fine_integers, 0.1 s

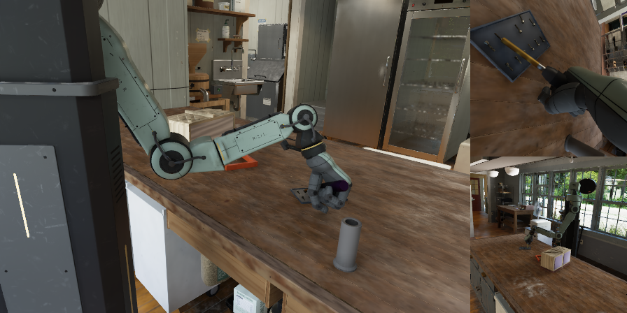R 105 -572 15, -42 21 -88, 12 -95 -28, 0, tips 44 75 124, 27 48 79, 7 48 78, -13 43 72. Base. Camera -622 -312 425, 95 -3 -32, -3 -100 2
10515,-57177,1545,-28093,-2620,6044,0,4436,7548,12359,2685,4827,7875,689,4772,7843,-1311,4321,7228,0,0,0

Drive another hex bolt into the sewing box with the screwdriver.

11004,-57028,1623,-28118,-2610,5989,0,4362,7821,12163,2789,5554,6803,720,5481,6984,-1418,5139,6598,-1,2,1
